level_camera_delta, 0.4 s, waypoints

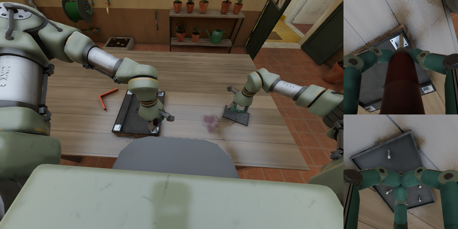R 381 581 397, 0 100 0, 98 0 19, 0, tips 0 -8 131, 6 4 131, -7 4 131. L -78 455 245, 0 100 -1, -6 -1 -100, 25, tips 0 22 145, 17 -10 145, -18 -9 144. Base. Camera 1366, 0 85 53, 100 0 0

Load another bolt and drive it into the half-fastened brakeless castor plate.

R500500500t500502499i497499498m502499498 L499501500500500500486t501477488i477519482m525512483 B500500500
